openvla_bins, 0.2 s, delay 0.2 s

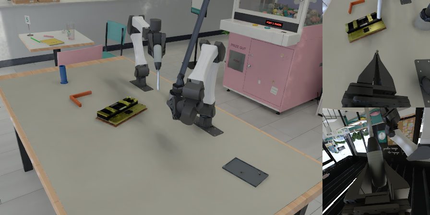R -17 -246 1394, 9 48 -87, 100 -2 10, 37. L 34 -23 1321, -59 22 78, 81 12 58, 2. Camera 723, 3 -89 -45

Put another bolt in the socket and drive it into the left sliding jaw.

128 128 128 128 128 128 92 119 117 140 133 126 125 0
